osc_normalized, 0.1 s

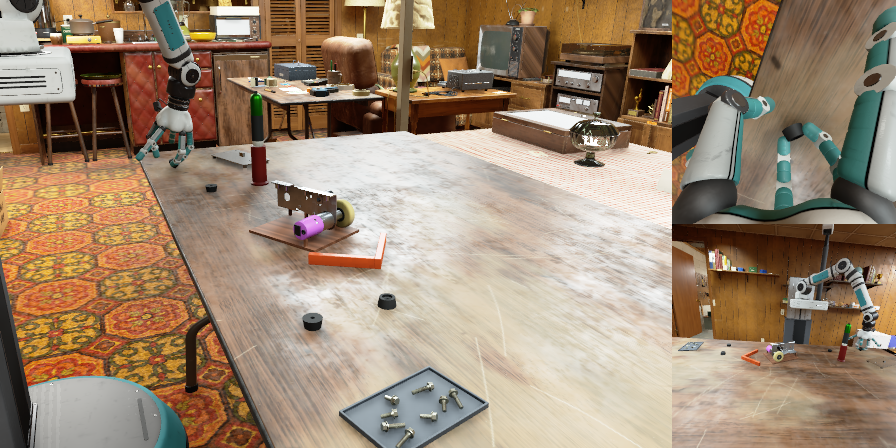R 379 451 33, -25 14 -96, 83 -49 -29, 49, tips 0 -31 147, 113 -37 129, 20 26 147, -20 27 148, -113 -37 129. Base. Camera 178 -1259 437, 37 86 -35, 92 -39 0

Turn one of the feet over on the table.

[-0.004, 0.003, -0.015, -0.067, -0.116, -0.003, 0.42, 0.000, 0.000, 0.000, 0.000, 0.000, 0.000, 0.000, 0.000, 0.000, 0.009, -0.004, -0.002, 0.000, 0.000, 0.000, 0.000, 0.000, 0.000]
